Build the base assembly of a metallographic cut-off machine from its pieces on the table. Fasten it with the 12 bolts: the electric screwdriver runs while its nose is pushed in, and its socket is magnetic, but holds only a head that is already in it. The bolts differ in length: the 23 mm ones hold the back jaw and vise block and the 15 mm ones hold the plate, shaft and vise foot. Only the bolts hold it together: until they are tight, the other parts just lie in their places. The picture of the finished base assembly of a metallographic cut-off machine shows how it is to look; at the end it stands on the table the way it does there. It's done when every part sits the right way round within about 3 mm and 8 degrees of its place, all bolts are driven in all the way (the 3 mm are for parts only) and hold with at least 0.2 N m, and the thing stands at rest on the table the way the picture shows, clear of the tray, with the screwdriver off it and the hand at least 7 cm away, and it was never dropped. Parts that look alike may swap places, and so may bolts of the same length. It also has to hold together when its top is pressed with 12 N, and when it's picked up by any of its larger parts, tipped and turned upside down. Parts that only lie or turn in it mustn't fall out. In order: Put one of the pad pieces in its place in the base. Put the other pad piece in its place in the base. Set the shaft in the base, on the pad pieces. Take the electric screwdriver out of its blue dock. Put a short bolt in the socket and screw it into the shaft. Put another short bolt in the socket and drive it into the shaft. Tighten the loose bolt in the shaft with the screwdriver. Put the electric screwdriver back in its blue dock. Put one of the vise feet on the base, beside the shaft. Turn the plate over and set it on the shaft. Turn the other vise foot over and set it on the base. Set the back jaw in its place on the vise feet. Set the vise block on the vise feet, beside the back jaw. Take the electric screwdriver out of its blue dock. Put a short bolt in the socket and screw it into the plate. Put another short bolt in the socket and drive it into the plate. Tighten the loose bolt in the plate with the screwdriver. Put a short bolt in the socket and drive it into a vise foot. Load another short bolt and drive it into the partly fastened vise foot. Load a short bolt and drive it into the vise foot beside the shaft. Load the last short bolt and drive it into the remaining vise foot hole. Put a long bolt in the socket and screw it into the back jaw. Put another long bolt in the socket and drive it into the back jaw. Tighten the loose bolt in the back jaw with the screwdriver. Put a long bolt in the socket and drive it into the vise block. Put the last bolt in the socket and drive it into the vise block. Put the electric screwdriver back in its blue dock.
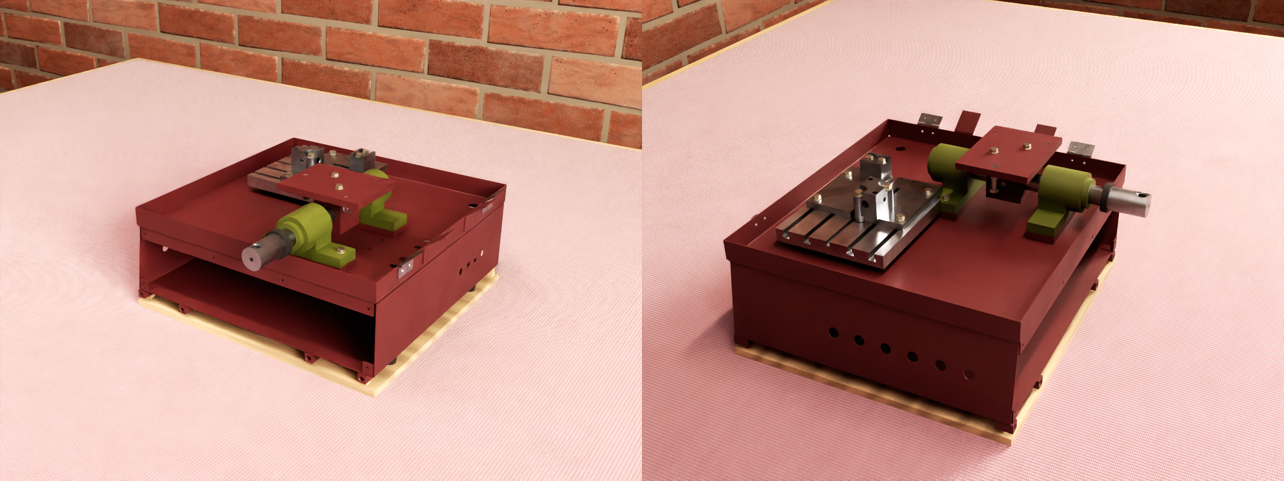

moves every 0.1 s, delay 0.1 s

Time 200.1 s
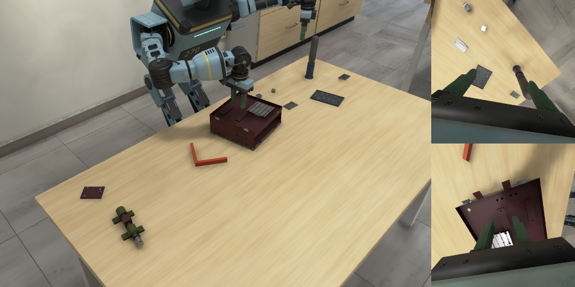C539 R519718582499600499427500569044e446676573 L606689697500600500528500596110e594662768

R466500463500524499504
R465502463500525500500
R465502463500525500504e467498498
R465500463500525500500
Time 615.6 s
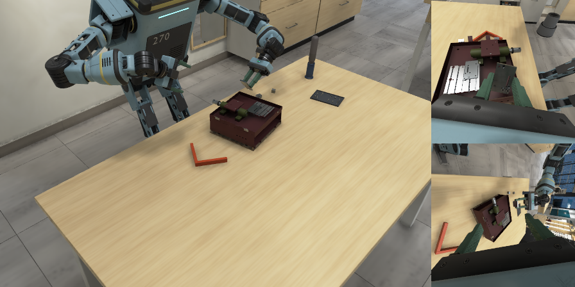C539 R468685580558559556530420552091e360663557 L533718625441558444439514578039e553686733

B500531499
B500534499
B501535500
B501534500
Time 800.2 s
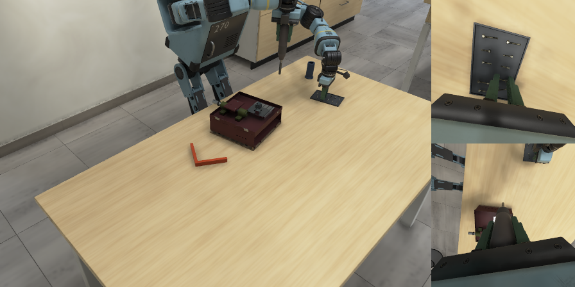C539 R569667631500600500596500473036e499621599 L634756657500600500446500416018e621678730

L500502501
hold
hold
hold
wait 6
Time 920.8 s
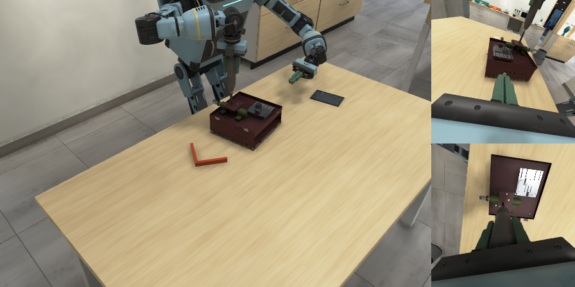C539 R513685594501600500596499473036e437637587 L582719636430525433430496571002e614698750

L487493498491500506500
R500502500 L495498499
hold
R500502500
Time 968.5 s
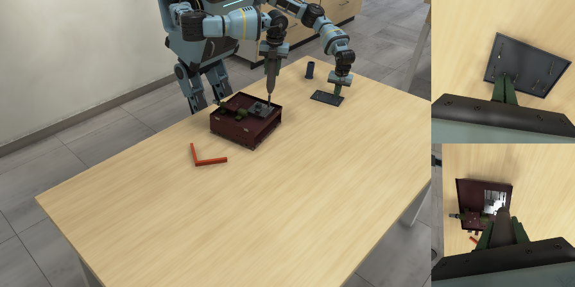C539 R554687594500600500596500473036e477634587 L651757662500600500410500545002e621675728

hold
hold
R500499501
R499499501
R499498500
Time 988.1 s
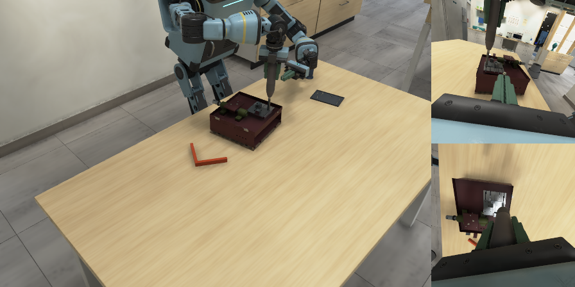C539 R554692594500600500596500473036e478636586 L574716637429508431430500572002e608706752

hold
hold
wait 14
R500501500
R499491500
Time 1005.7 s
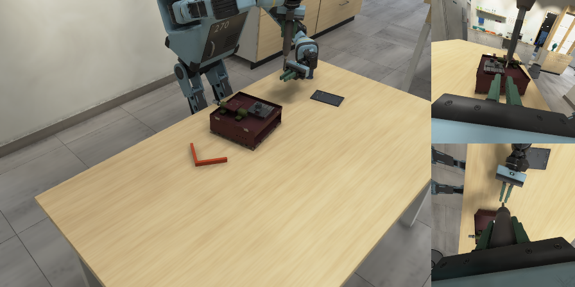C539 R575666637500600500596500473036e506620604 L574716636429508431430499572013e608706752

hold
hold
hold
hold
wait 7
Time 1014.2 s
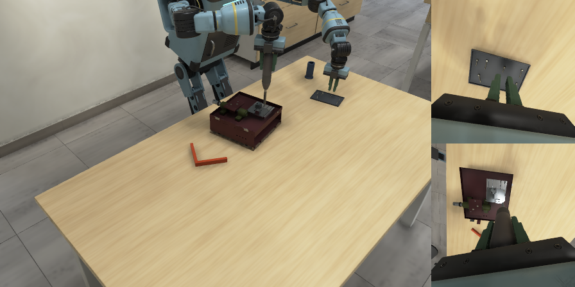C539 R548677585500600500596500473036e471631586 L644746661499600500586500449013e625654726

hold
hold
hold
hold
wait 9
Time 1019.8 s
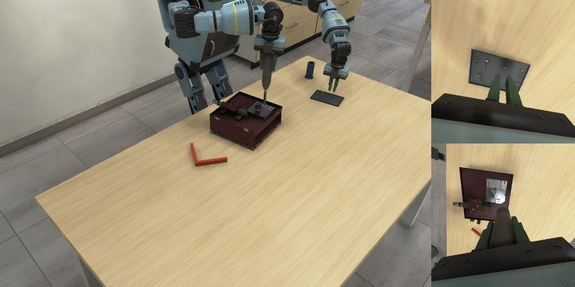C539 R548677585500600500596500473036e471631586 L644746661499600500586501449013e625654726

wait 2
R500500501 L500506500500503500503
R500503501 L500516499500507500500
R500507501 L499521499500508500497
R500511500 L499519499500506500500
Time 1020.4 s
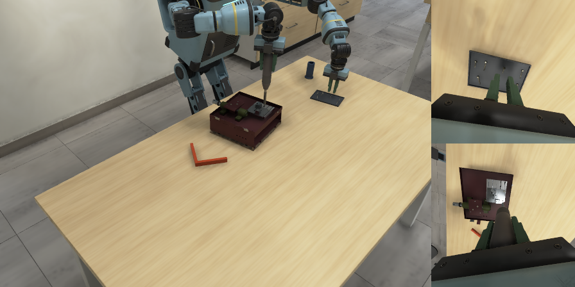C539 R548678585500600500596500473036e471631586 L644749661499600500583501445016e624656725

R500512500 L499514499
R500512501 L500509500500501500500
R500510501 L500505500
R499508500 L500503500
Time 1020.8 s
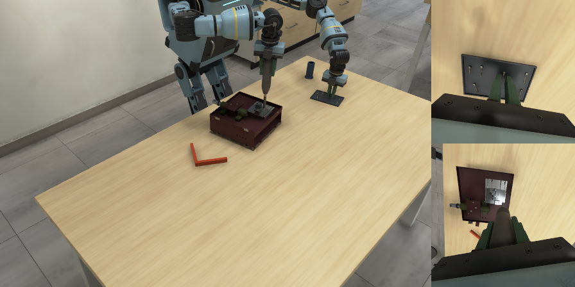C539 R548683585500600500596500473036e471634586 L643756660499600500580501440009e623661723

R499506499 L500502500500500499503
R500503500 L500501501500500499503
R500501500 L499501501500500500488
R500501501
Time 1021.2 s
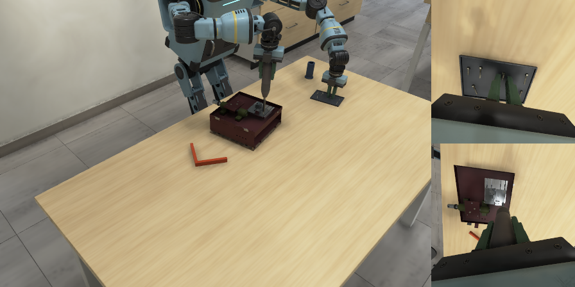C539 R548687585500600500596500473036e471636585 L643757660500600500580500440013e622661723

hold
R501500500
hold
hold
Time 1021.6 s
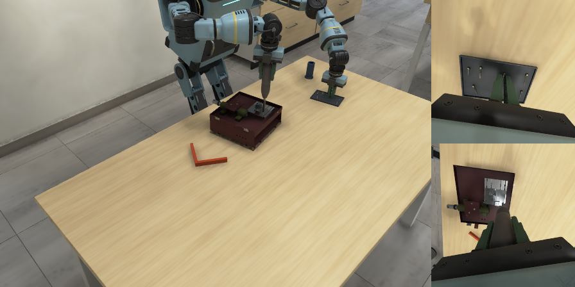C539 R548688585500600500596500473036e471636585 L643757661500600500580500440002e622661723

R500499501
R499499502
hold
R498498500
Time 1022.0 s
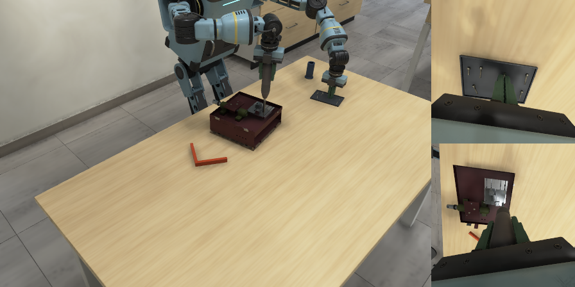C539 R548688585500600499596500473036e471636585 L643757661500600500580500440002e622661723

hold
R500498499
hold
R501499499
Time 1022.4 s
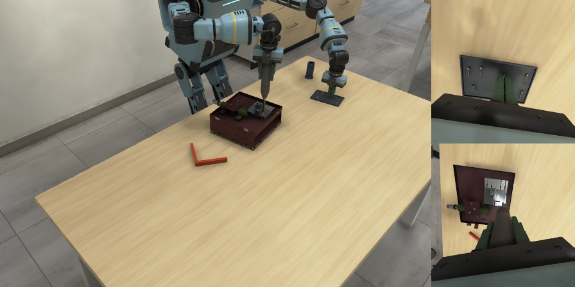C539 R548688585500600500596499473036e470636585 L643757661500600500580500440002e622661723

R501499500
R500500501
hold
hold
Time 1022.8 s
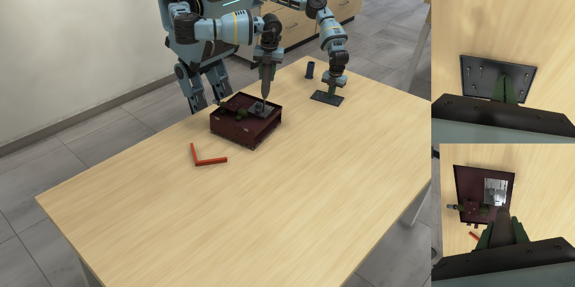C539 R548688585500600500596500473036e471636585 L643757661500600500580500440002e622661723

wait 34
R500499500
R500501500
R501502500
R500503500
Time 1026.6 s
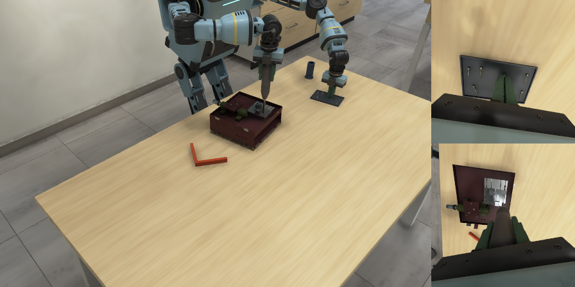C539 R548689585500600500596500473036e471637585 L643757661500600500580500440002e622661723

R500503500
R500503500e499498499
R500503500 Le502498499
R500504501
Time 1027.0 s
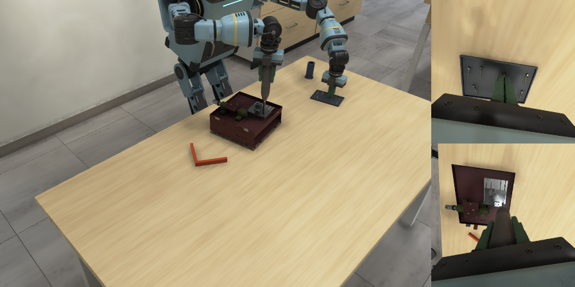C539 R548690585500600500596500473036e471637585 L643757661500600500580500440002e623662723

hold
hold
hold
hold
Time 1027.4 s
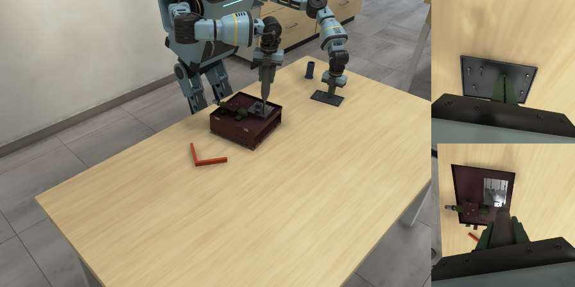C539 R548690585500600499596500473036e471636585 L643757661500600500580500440002e623661723

hold
hold
hold
hold
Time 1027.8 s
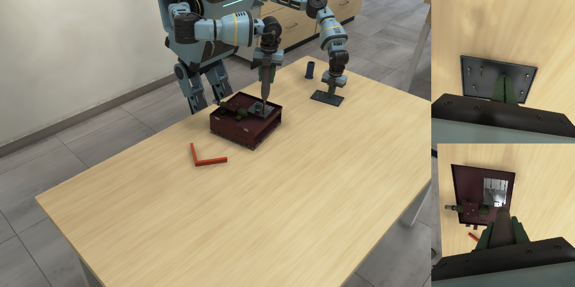C539 R548690585500600499596500473036e471636585 L643757661500600500580500440002e623661723

hold
hold
hold
R500503500
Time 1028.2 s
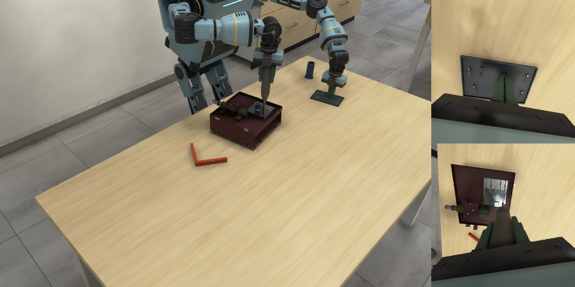C539 R548690585500600499596500473036e471636585 L643757661500600500580500440002e623661723

hold
hold
hold
hold
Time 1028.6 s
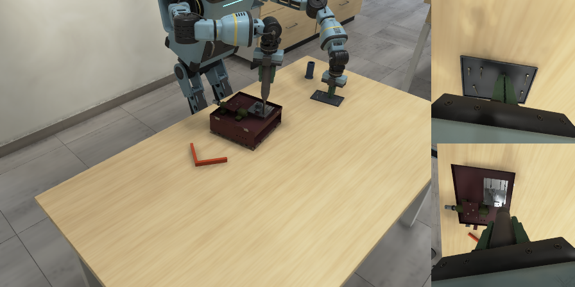C539 R548691585500600499596500473036e471636585 L643757661500600500580500440002e623661723

hold
R500503499
hold
R499503500
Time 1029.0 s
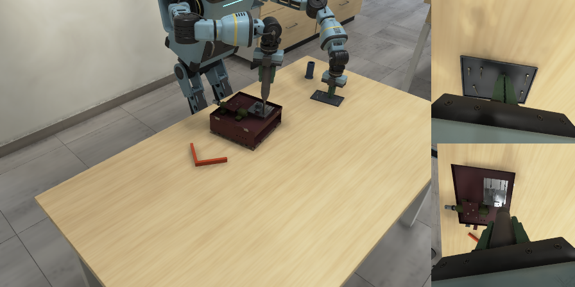C539 R548691585500600500596500473036e471636585 L643757661500600500580500440002e623661723

hold
hold
hold
hold
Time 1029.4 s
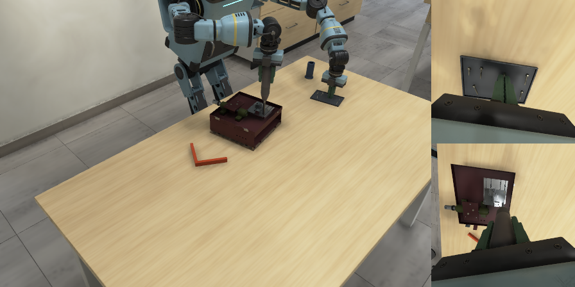C539 R548691585500600500596499473036e471636585 L643757661500600500580500440002e623661723

hold
hold
hold
hold
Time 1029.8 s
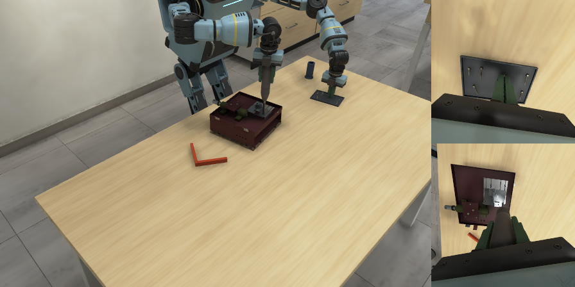C539 R548691585500600500596499473036e471636585 L643757661500600500580500440002e623661723

hold
hold
hold
hold
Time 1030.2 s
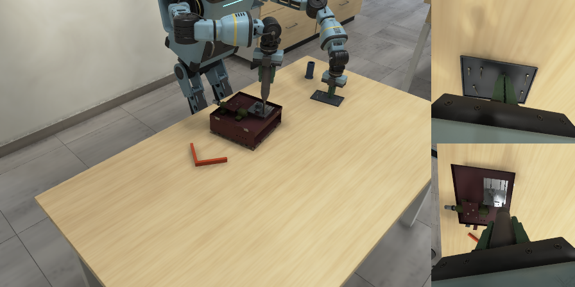C539 R548691585500600500596499473036e471636585 L643757661500600500580500440002e623661723

hold
hold
hold
R500503500 L500494499
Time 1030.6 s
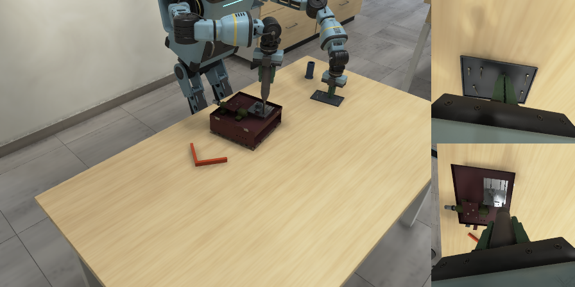C539 R548691585500600500596499473036e471636585 L643757661500600500580500440002e623661723

L499483499499502501500
L494472496496510503500
L484469494492522506500
L476474491488531508500
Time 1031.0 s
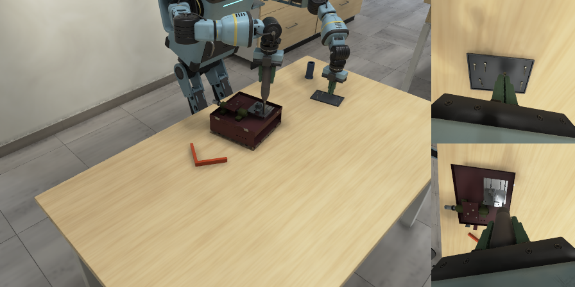C539 R548691585500600500596500473036e471636585 L641748660497600496573500432002e625657726

L473484490485536508500
L471490489483538507500
L471491489481538506500
L471490489479537504500
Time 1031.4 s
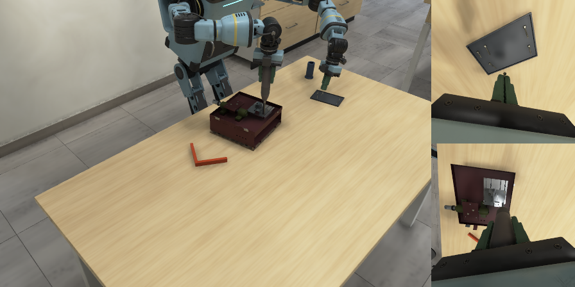C539 R548691585500600500596500473036e471636585 L629741655480596480528486405002e628656735

L471490489477535502500
L472489490474534499500
L472489490472533497500
L473488490471531496500
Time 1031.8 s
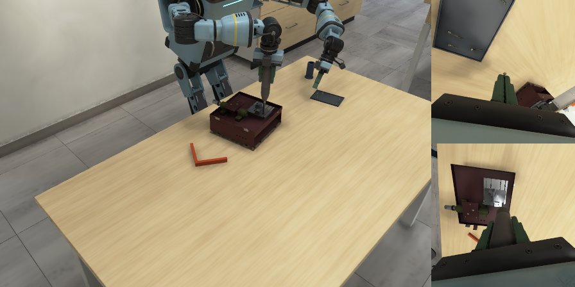C539 R548691585500600500596500473036e471636585 L617736651464585462479453415002e629662743

L472488489471530495500
R500503500 L471489490470529494500
R499504500 L470489490468528493500
L470489490467527492500
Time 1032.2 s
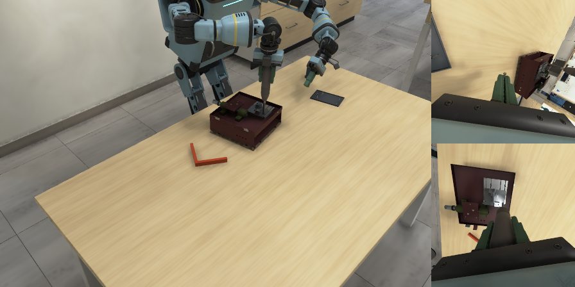C539 R548691585500600500596500473036e471636585 L604731646449568447444427460002e627671749

L472489490467525491500
L472489490465523490500
R499504500 L472488491463520489500e487528504
L472487491463517488500
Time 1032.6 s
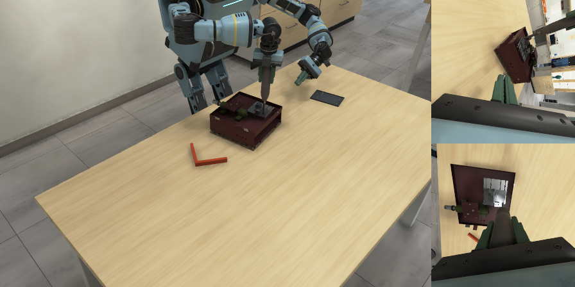C539 R548691585500600500596499473036e471636585 L592726642437546438430432521002e623683751

R500504499 L472485490462514488500
R500504499 L473486490462512488500
L475487491463509487500
L480489493468506488500
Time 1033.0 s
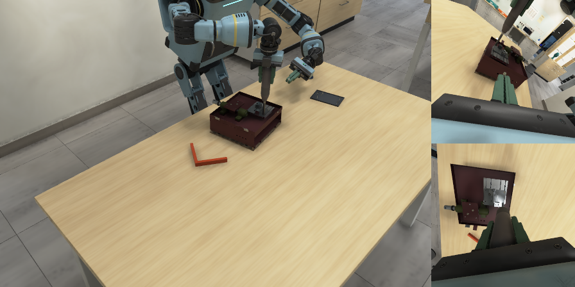C539 R548691585500600500596500473036e471637585 L580719638430522432429470564002e615696752

R499504500 L486492496476503492500
L492495497485502495500
R500504500
L499500499
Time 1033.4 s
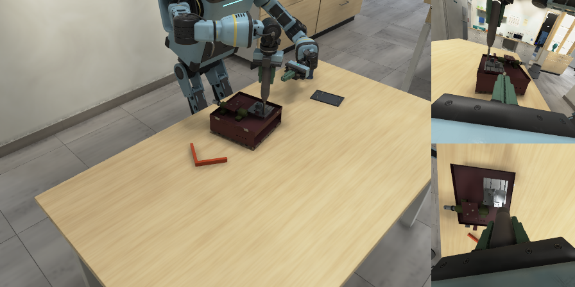C539 R548692585500600500596499473036e471637585 L575716636429508431430500572002e608705751

hold
hold
hold
L500500500
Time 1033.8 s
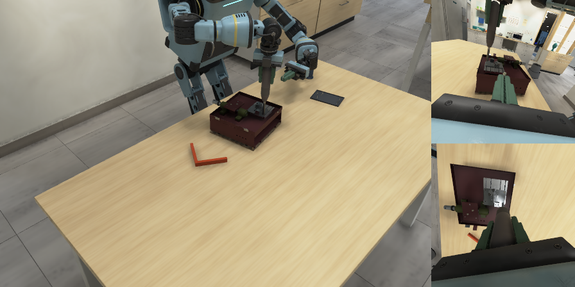C539 R548692585500600500596500473036e471637585 L574716636428508431430500572002e608706751

hold
hold
R500503501
hold
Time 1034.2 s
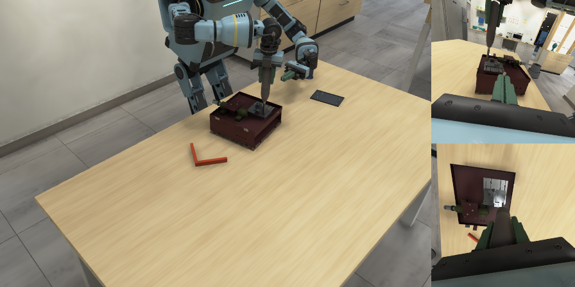C539 R548692585500600500596500473036e471637585 L574716636428508431430499572002e608705751

R500503500
hold
R499504500
hold
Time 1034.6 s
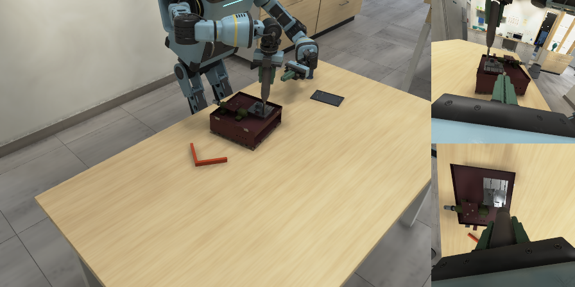C539 R548692585500600500596500473036e471637585 L574716636428508431430499572002e608705751

hold
R500503500
hold
hold
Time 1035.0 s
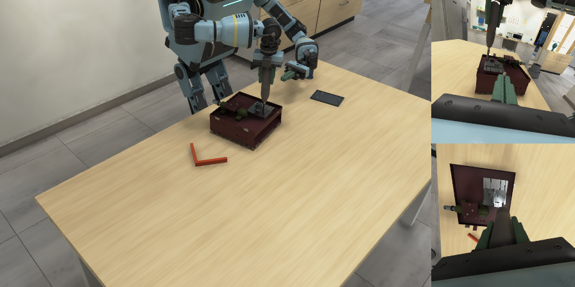C539 R548692585500600500596500473036e471637585 L574716636428508431430499572002e608705751

hold
hold
hold
hold
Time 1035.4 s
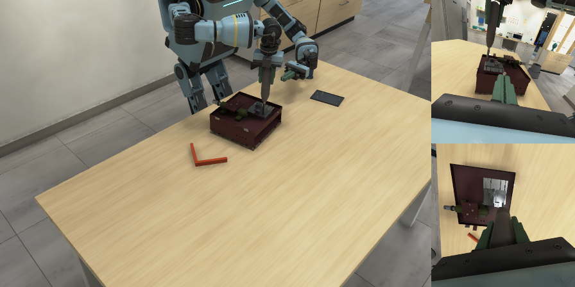C539 R548692585500600499596500473036e471637585 L574716636428508431430499572002e608705751

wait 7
R499501500
R499499500
R500498500
R500499500
R500499500
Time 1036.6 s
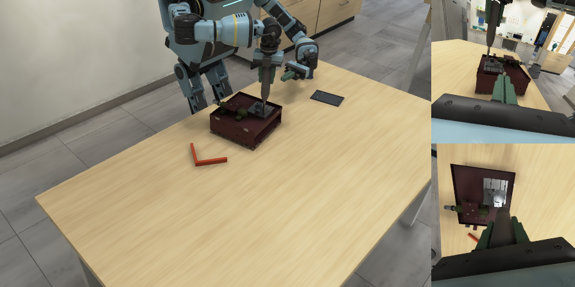C539 R548691585500600500596500473036e471637585 L574716636428508431430499572002e608706751

R500500500
R500501500
R500502500
R500503500
R499504499
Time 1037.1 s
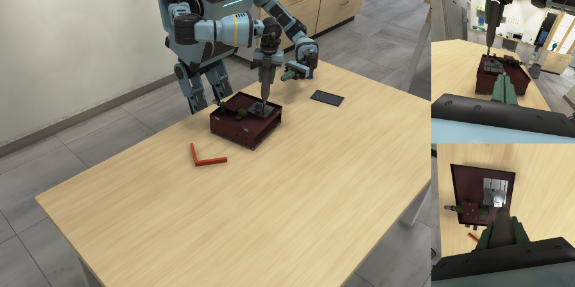C539 R548691585500600500596500473036e471637585 L575716636428508431430500572002e608705751

hold
R499503499
R500503500
R500504500
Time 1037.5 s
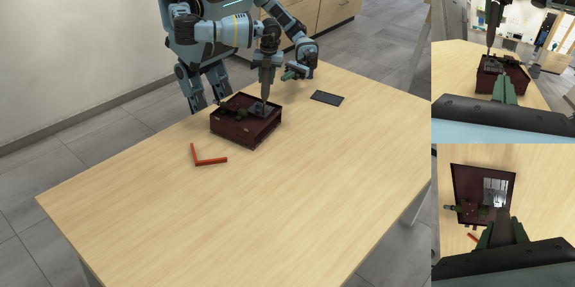C539 R548692585500600500596500474036e471637585 L574716636428508431430499572002e608705751

hold
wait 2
R500504499
hold
hold
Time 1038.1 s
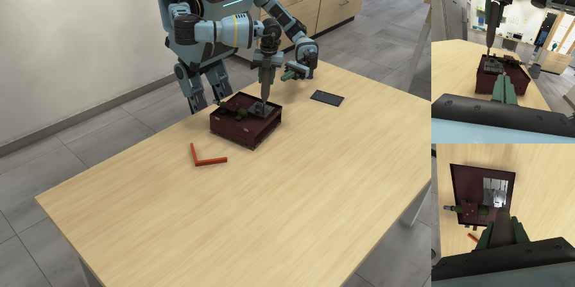C539 R548692585500600500596500473036e471637585 L574716636428508431430499572002e608705751

hold
hold
hold
hold
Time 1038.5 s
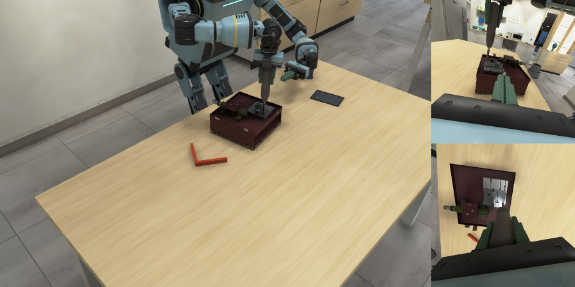C539 R548692585500600500596500473036e471637585 L574716636428508431430499572002e608705751

hold
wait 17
R500499499
R499488499
R502479506
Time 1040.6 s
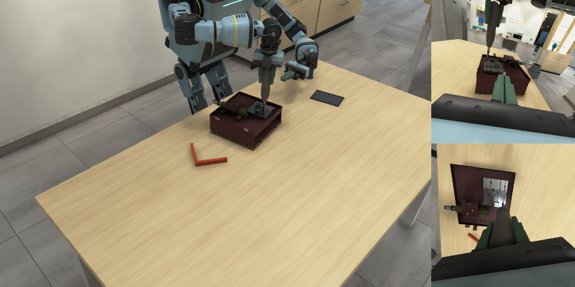C539 R548691585500600500596500473036e471637585 L574716636428508431430499572002e608705751

R509471520
R518472534
R525477542
R526482544e530486511
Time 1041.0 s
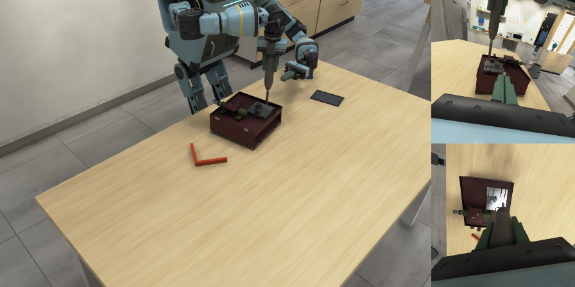C539 R553681595500600500596500473036e475633586 L574716636428508431430500572002e608705751

R524483543
R522482543
R522483545
R523482544e530485518
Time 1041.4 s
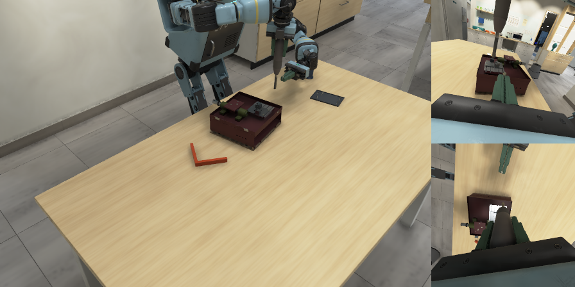C539 R563674614500600500596500473036e488627592 L574716636428508431430499572002e607705751

R521483542
R517487536
R513489526
R509495517
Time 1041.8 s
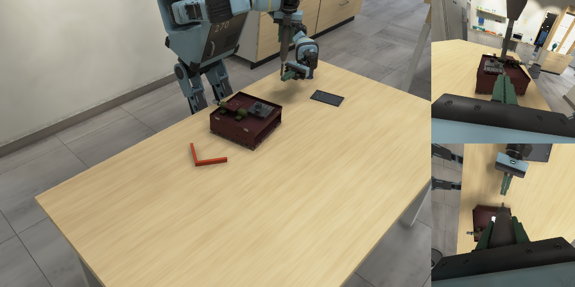C539 R572668631500600500596500473036e501622600 L575716636428508431430500572002e608705751

R506497511
R504498508
R503498506
R501498504
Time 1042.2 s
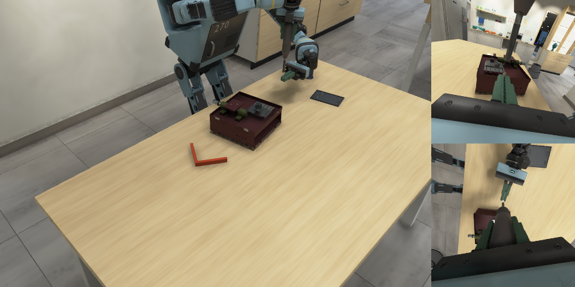C539 R574667635500600500596500473036e505621603 L575716636428508431430499572002e608705751

R500498502
hold
hold
R500499500
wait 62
